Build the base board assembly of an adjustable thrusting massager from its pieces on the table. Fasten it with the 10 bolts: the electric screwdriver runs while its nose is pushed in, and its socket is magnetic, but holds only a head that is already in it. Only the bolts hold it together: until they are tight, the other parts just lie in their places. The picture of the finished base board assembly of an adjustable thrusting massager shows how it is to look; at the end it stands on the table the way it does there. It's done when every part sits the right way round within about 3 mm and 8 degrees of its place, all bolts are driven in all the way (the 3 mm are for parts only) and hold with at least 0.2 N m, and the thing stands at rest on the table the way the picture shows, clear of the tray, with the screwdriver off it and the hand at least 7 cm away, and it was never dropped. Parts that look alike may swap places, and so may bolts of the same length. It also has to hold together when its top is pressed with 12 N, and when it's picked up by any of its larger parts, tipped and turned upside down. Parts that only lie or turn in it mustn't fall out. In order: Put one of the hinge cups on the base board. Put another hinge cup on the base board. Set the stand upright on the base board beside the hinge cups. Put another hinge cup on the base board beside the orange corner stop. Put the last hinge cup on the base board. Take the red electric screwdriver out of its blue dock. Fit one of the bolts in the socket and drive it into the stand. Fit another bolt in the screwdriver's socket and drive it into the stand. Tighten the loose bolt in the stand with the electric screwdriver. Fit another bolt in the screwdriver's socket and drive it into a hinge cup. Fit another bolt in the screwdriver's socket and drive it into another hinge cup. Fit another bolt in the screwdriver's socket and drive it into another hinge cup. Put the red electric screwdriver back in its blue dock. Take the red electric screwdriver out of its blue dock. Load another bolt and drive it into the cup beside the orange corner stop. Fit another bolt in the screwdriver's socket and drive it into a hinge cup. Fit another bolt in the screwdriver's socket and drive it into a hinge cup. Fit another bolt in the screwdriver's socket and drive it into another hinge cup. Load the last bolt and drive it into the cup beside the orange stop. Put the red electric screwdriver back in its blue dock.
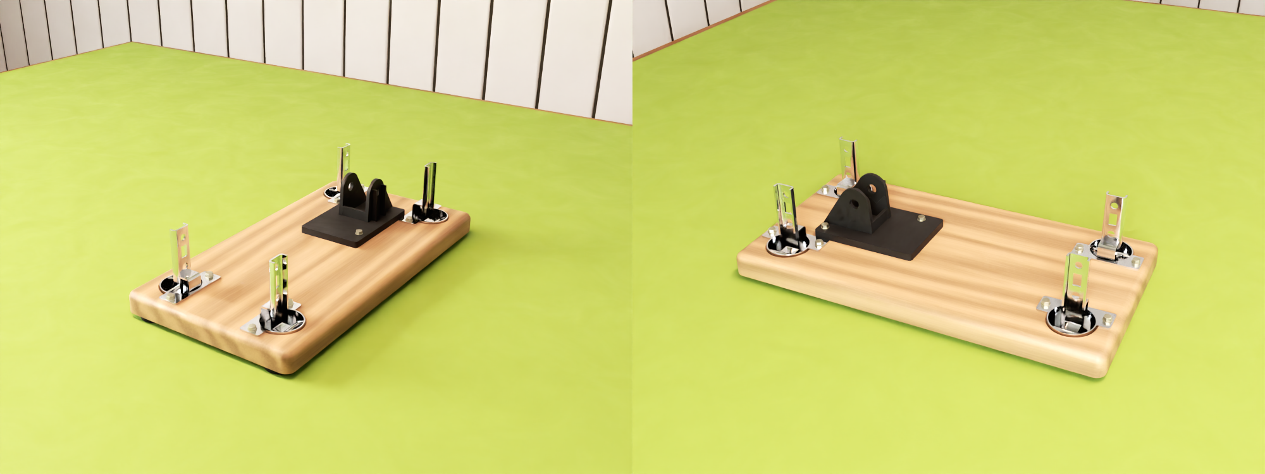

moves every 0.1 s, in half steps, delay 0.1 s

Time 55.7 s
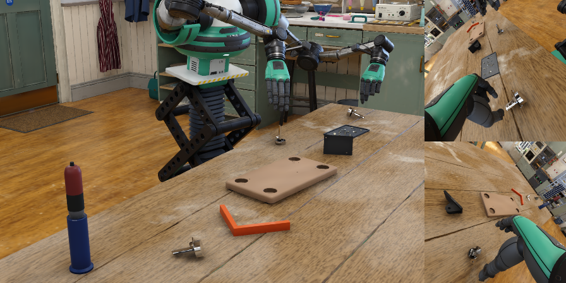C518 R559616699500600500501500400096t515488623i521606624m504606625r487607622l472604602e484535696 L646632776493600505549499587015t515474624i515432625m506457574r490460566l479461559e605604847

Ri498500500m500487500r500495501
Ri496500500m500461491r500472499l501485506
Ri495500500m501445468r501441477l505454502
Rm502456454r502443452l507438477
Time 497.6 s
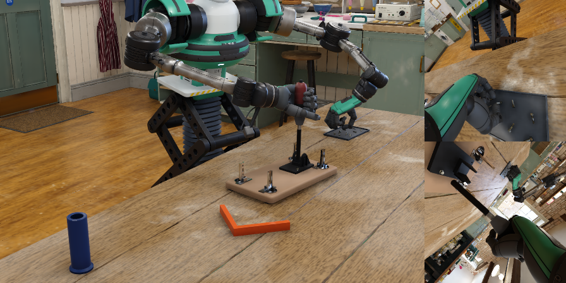C518 R576601614593511464533523591000t535562603i520536570m505535570r491530567l479528566e454565649 L612649725501600507600500492004t517467606i518440608m506457574r490460566l479461559e619576792

L500508500
Rm500508486
hold
Ri501508487r499510483
hold
Rl500510480
L500502500
Rm500507485
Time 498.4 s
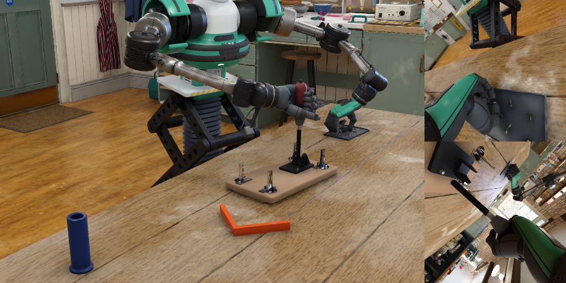C518 R576601614593511464533523591000t535562603i520536570m505535571r491530567l479528566e454565649 L613651725501600506600500493004t517467606i518440608m506457574r490460566l479461559e619577793

L500504500
L500504500
L498504501
L500498500
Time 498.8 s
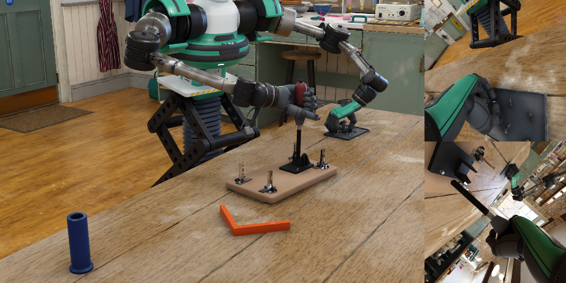C518 R576601614593511464533523591000t535562603i520536570m506535571r491530567l479529566e454565649 L613651725500600506600500493004t517467606i518440607m506457574r490460566l479461559e618578792

Li499499501
hold
Li500499500
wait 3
L498500501t500499500i500501500
Lt500497499i500503499m500500498r500500498l500500499
L499500503501500497500i500503499m500500497r500500497l500500497
